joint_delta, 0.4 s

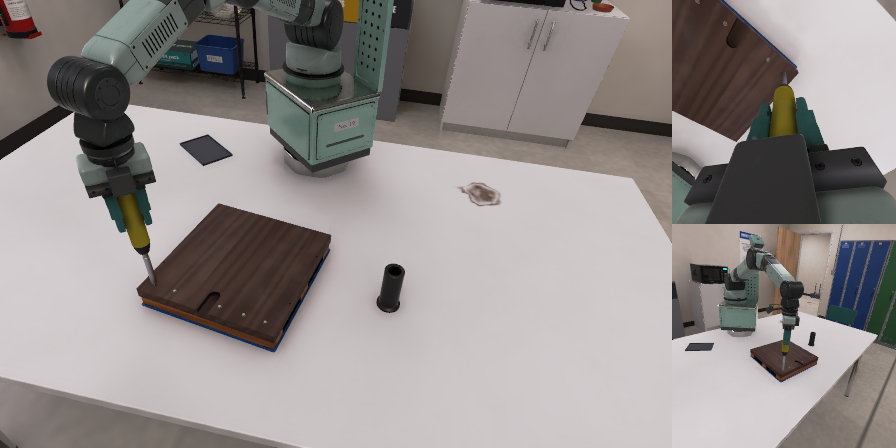R joints -33 59 -4 55 4 67 -58, 552 302 215, 0 0 -100, 100 -5 0, 30. Camera 597 930 684, -45 -62 -65, -83 55 5

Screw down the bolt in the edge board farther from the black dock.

R464497424511569497872470
